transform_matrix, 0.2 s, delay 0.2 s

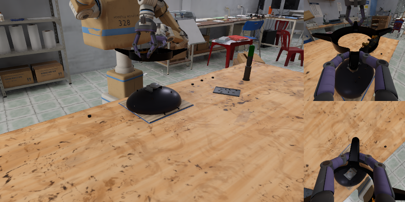R 460 -271 300, 21 -32 -92, -84 -54 0, 14, tips 0 -16 145, 0 15 145. L 332 -51 274, 53 -82 -21, -84 -54 0, 16, tips 0 17 145, 0 -16 146. Base. Camera 1138 -950 542, -61 66 -43, 73 68 0
right matrix: 0.499 -0.841 0.208 0.460 -0.776 -0.540 -0.325 -0.271 0.386 0.000 -0.923 0.300; gripper: 0.014; thumb: 0.000 -0.016 0.145; index: 0.000 0.015 0.145
left matrix: 0.112 -0.840 0.531 0.332 -0.174 -0.543 -0.822 -0.051 0.978 -0.001 -0.207 0.274; gripper: 0.016; thumb: 0.000 0.017 0.145; index: 0.000 -0.016 0.146
base: 0.000 0.000 0.000

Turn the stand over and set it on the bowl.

right matrix: 0.489 -0.850 0.195 0.450 -0.788 -0.527 -0.319 -0.271 0.374 0.002 -0.927 0.292; gripper: 0.000; thumb: 0.000 0.006 0.134; index: 0.000 -0.020 0.125
left matrix: 0.104 -0.848 0.520 0.326 -0.163 -0.530 -0.832 -0.050 0.981 0.002 -0.194 0.287; gripper: 0.000; thumb: 0.000 -0.008 0.132; index: 0.000 0.021 0.124
